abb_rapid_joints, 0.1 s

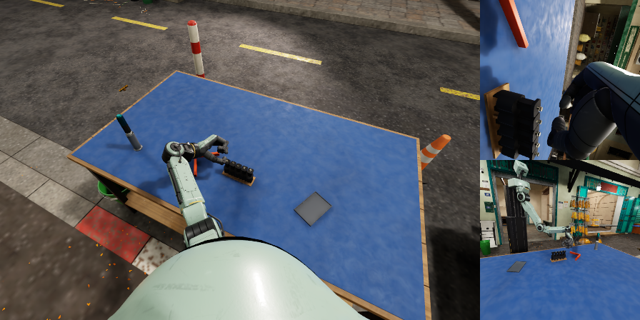R joints -20 28 70 -63 -84 10, 695 -9 127, -18 -82 -55, 98 -21 0, 8, tips 22 37 129, 24 76 131, 7 52 89, -13 49 80. Torso joints 649. Base. Camera 104 -7 862, 61 -6 -79, -10 -100 0
MoveAbsJ [-20.0,27.9,69.5,-62.9,-84.5,10.3], vmax, fine, tool0;
g_MoveTo 8.4;
Set_thumb [22.1,36.7,128.8];
Set_index [23.6,75.9,130.5];
Set_middle [7.5,52.4,89.4];
Set_ring [-13.4,48.8,79.5];
Set_torso [649.3];
Set_base [0.0,0.0,0.0];

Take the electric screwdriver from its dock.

MoveAbsJ [-20.7,28.3,74.4,-63.1,-86.5,5.5], vmax, fine, tool0;
g_MoveTo 15.6;
Set_thumb [22.1,31.5,128.8];
Set_index [22.6,80.9,130.2];
Set_middle [7.5,52.4,89.6];
Set_ring [-13.4,48.8,79.0];
